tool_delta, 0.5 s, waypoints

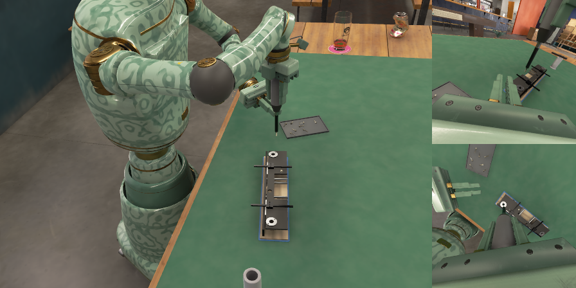R 117 613 968, 0 100 0, 69 0 -72, 33. L 127 732 1073, 54 22 -81, -83 -1 -56, 9. Base. Camera 856, -5 62 78, 100 9 0

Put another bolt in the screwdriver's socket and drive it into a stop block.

R462518555500499500468 L466454503501418499501 B500500500
